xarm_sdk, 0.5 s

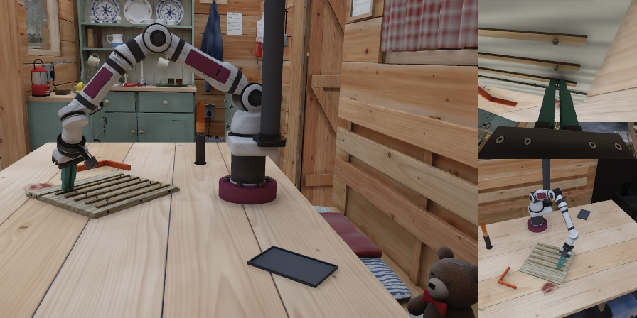R 507 0 796, 22 -47 -86, 73 66 -17, 6. Camera 188 1221 1149, -13 -97 -22, -99 12 2
arm.set_servo_cartesian([507.4, 0.0, 796.4, -168.7, 29.2, 137.6])
arm.set_gripper_position(64)

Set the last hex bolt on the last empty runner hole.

arm.set_gripper_position(223)
